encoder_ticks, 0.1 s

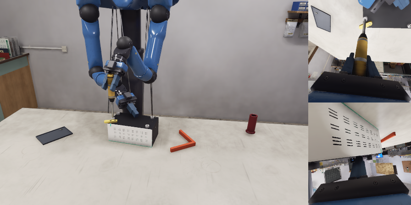R joints -37 1 98 12 -36 -13, 511 144 114, 64 63 -44, -70 71 -1, 0. L joints -20 17 122 0 -99 0, 567 34 266, 60 -22 -77, 34 94 0, 34. Torso joints 657. Base. Camera 1505 341 609, -91 -10 -39, -11 99 1
1627,2061,3160,2181,1636,1899,0,1816,2236,3437,2046,926,2052,34,657,0,0,2048

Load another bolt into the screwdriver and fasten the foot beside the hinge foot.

1627,2064,3148,2179,1628,1900,2,1817,2238,3434,2047,927,2051,24,657,0,0,2048
